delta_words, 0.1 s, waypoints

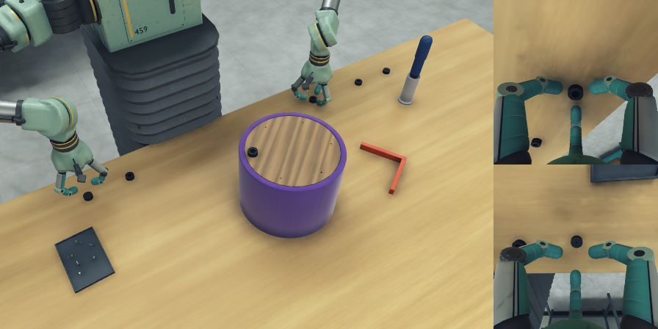R -416 918 723, 0 100 0, -100 0 -1, 43, tips 0 -30 133, 26 14 133, -26 15 133. L 216 966 1107, 0 100 0, -100 0 -2, 44, tips 0 30 132, 26 -15 133, -26 -15 132. Base. Camera 973, 0 76 65, 100 0 0

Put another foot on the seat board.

R left 1 tipaway 0 close 1t500500500i500500500m500500500 L down 2t500500501i500500500m500500500 B500500500
